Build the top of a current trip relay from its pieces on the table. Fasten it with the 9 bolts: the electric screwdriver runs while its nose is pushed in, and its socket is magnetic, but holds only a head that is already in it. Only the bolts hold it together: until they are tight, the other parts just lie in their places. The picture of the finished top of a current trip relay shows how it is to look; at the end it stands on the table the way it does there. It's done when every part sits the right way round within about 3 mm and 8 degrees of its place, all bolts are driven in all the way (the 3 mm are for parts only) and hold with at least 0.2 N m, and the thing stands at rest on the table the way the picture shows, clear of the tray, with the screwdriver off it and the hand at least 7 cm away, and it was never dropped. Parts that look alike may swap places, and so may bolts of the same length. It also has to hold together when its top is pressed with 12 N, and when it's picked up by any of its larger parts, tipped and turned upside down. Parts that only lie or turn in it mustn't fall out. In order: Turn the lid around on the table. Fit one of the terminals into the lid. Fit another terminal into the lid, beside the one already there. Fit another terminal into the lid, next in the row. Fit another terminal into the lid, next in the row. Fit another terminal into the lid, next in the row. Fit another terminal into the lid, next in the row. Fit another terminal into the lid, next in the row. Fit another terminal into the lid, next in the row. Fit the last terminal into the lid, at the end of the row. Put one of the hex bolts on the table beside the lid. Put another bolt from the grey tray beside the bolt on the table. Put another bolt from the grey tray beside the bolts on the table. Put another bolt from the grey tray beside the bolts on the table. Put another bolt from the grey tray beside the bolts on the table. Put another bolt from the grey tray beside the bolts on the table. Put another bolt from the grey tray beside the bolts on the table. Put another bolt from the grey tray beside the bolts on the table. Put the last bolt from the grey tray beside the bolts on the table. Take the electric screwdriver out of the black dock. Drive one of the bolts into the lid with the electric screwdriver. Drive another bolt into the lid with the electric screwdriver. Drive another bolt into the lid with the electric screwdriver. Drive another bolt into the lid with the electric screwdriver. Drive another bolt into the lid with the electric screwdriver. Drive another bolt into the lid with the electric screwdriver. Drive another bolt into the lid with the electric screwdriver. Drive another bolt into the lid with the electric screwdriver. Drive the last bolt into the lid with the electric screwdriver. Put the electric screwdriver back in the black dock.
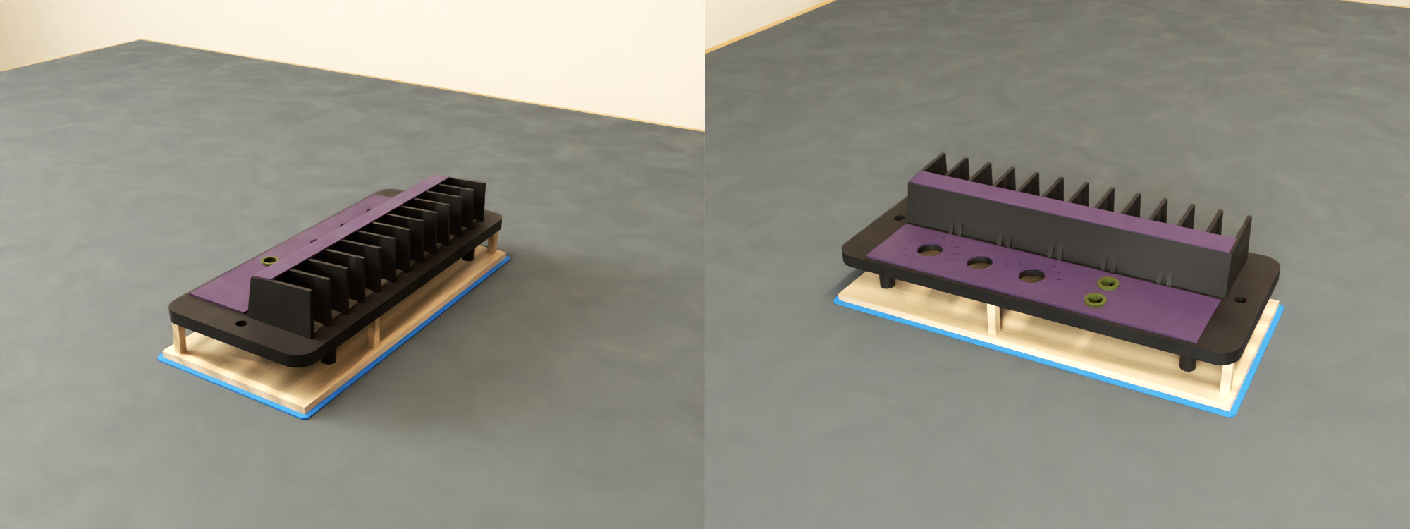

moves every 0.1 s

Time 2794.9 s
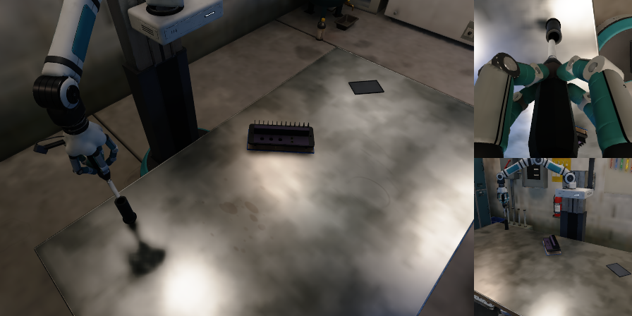C549 R404665387501600502546498589027t500479644i520494644m512517644r487518644l480493644e418564480

R500498501t498528480
Rt498528480m484470475
Rt498528480
Rt497528480
Rt497528480
Rt497528480
Rt497528480
Rt497528480
Rt497528480
Rt497528480
Rt497528480
Rt497528480
Rt497528480l537512470
Rt497528480
Rt497528480i470513477
Rt497528480
Rt497528480
Rt497528480
Rt497528480
Rt497528479
Rt497528479
Rt497528479
Rt497528479
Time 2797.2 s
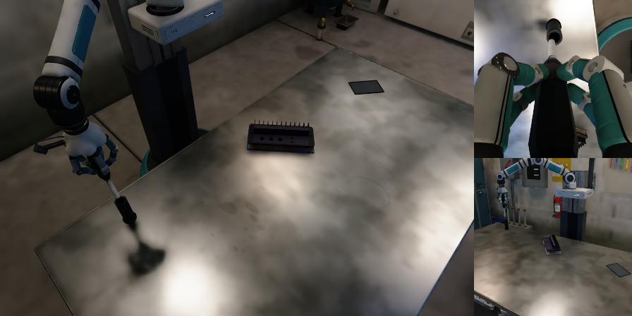C549 R404665387501600502546498589027t500479644i520494644m512517644r487518644l480493644e418564480

Rt497528480
R500498502t497528480
R499501502t497528480
R499505503t497528480
R499511505t497528480
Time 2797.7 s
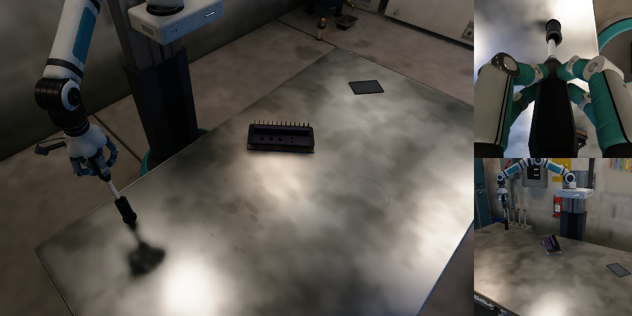C549 R404668387501600502546498589027t500479644i520494644m512517644r487518644l480493644e418565479

R500515506t497528480
R501517504t497528480
R501518503t497528480
R500519502500500500500t497528480
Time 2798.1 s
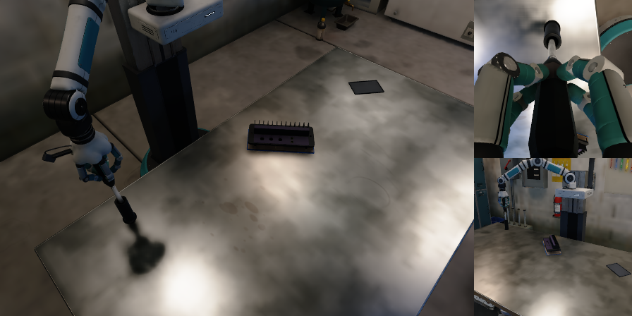C549 R404676388501600502546498589027t500479644i520494644m512517644r487518644l480493644e418567478

R499521502t497528480r519463465
R499523500t497528480
R500525500t497528480
R501525501t497528480
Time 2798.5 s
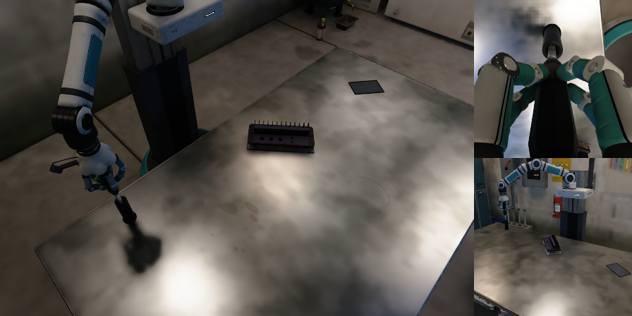C549 R404687388501600502546498589027t500479644i519494644m512517644r487518644l480493644e417574475

R501522501t497528480
R500518501t497528480
R500514502t497528480m484470476
R500511502t497528480
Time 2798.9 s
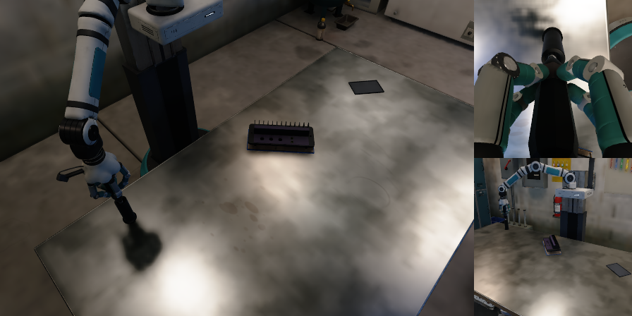C549 R404696388501600502546498589027t500479644i519494644m512517644r487518644l480493644e417579473

R500509502t497528480
R500507502t497528480
R500505501t497528480
R500503501t497528480
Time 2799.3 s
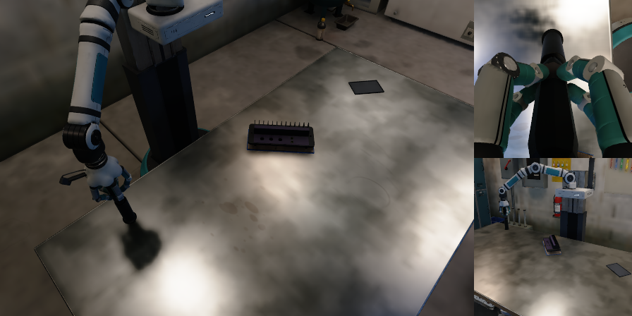C549 R404699388501600502546498589027t500479644i519494644m512517644r487518644l480493644e417582472

R500503502t498518489i481509488m489481487r514476482l525508484
Rt500503499i496502499m498496499r503495498l505501498
R500499501t500499500i501500500m500500501r500500501l500500501
Rm501500500r499500500l499500500
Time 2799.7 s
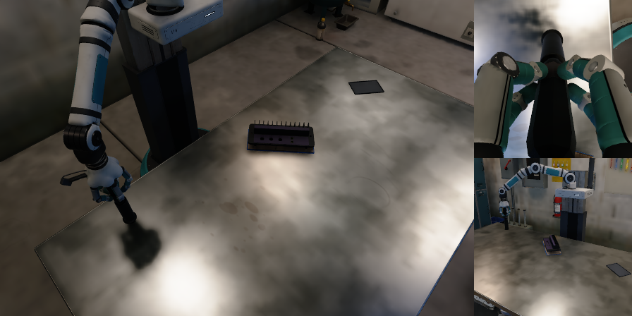C549 R404700388501600502546498589030t500477645i521493645m513519646r486520646l478492646e417583472

Rt500500499i500500499m500500499l500500499
Rt500500499i500500499m500500499r499500499l500500499
Rt500497499i503499499m502502499r498502499l497499499
Rt500490501i511497501m507508501r494507500l490497500
Rt500484502i515496502m511514501r490512501l485495501
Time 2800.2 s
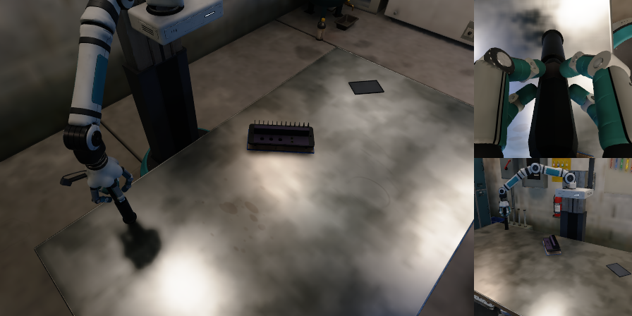C549 R404700388501600502546498589042t500471645i527491645m516523645r483524645l473491645e417583472

Rt500484502i516495502m510514501r491512501l485495501
Rm507510501r494509501l489497501
Rr497505501
Ri503499500
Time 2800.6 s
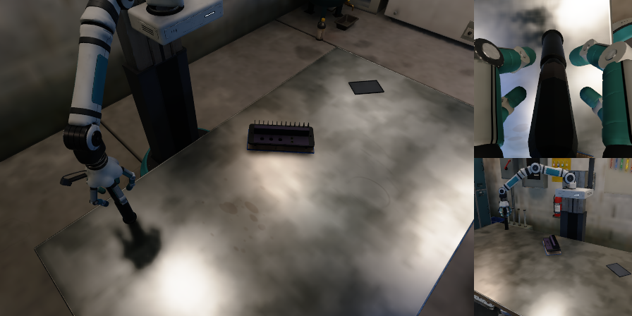C549 R404700388501600502546498589068t500458646i539487646m525534646r476534646l460487646e417583472

hold
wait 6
R500495502
R501489502
R500481501
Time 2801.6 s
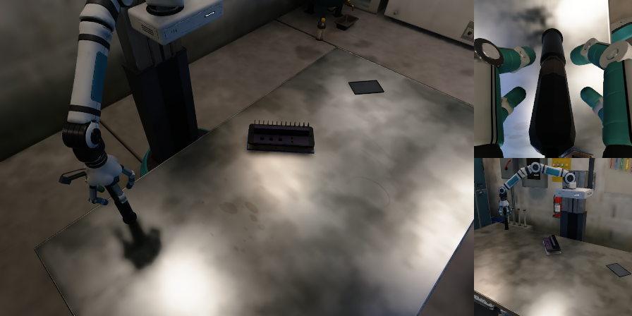C549 R404698388501600502546498589070t500457646i541487646m525535646r475535647l460487646e417581473

R499475500
R499470501
R500468502
R500464501
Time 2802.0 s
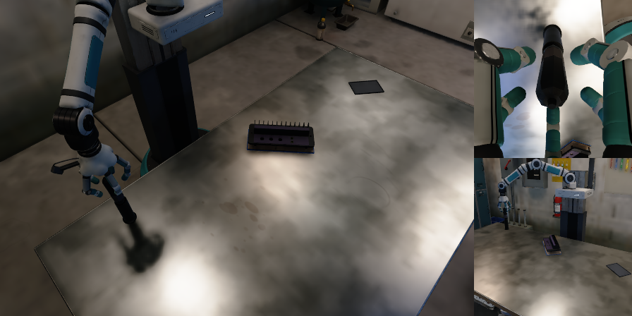C549 R404687388501600502546498589070t500457646i541487646m525535646r475535647l460487646e417574475

R500462501
R500461502
R500463503
R500471502
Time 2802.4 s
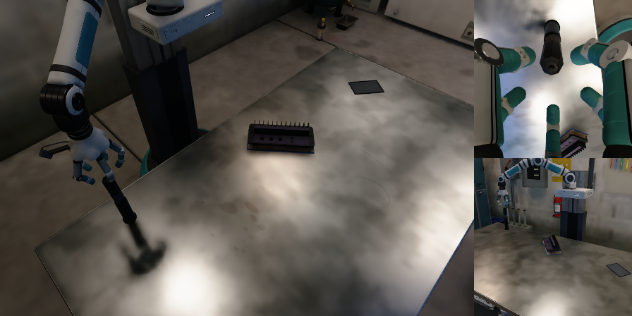C549 R404670388501600501546498589070t500457646i541487646m525535646r475535647l460487646e418566479

R501481500
R501491500
hold
R500499502
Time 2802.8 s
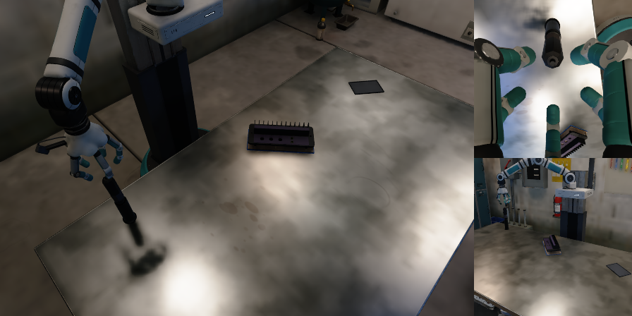C549 R404667388501600502546498589070t500457646i541487646m525535646r475535647l460487646e418564480

hold
hold
hold
hold
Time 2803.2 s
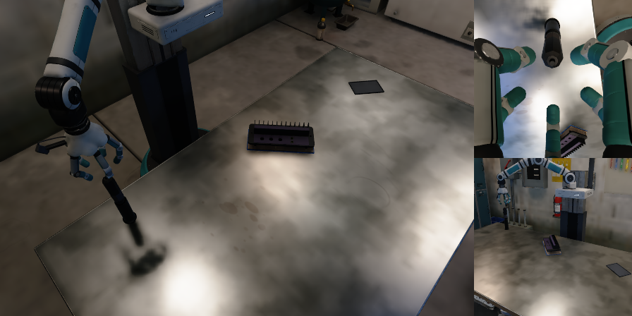C549 R404667388501600502546498589070t500457646i541487646m525535646r475535647l460487646e418564480

hold
hold
hold
hold
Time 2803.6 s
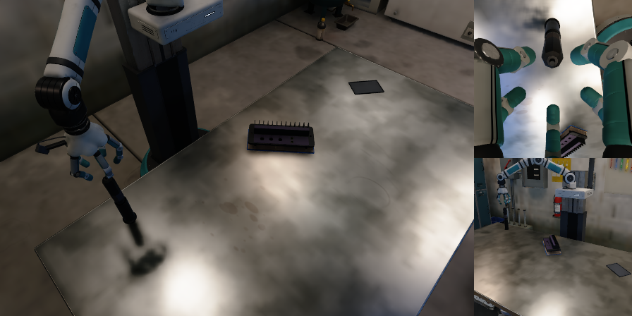C549 R404667388501600502546498589070t500457646i541487646m525535646r475535647l460487646e418564480

done
